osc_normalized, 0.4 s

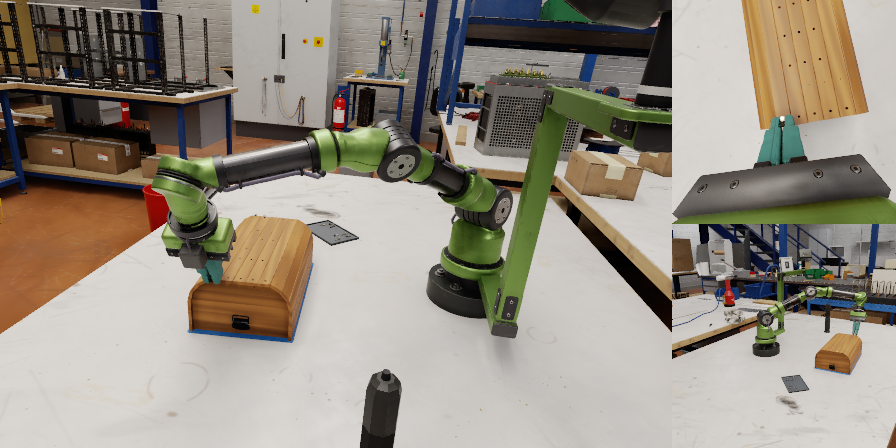R 461 270 126, 5 -47 -88, -99 -10 0, 6. Camera 163 890 493, 14 -92 -37, -98 -18 7

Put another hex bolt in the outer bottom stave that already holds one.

[0.000, 0.000, 0.000, 0.000, 0.000, 0.000, 0.55]
